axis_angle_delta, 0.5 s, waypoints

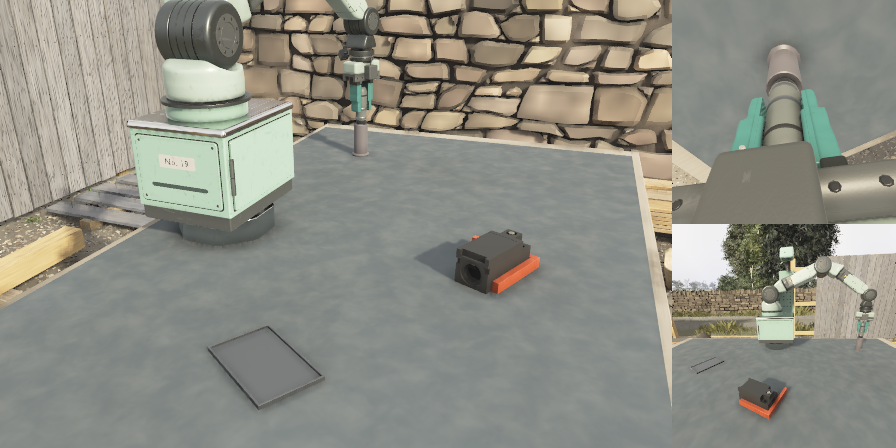R 78 576 139, 1 0 -100, -40 -92 0, 31. Camera 638 -919 476, -36 84 -40, 92 39 -1

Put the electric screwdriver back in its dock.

position: 0.2 0.1 -0.4; rotation: 0.18 -0.97 -0.18 0.3; gripper: 5.8
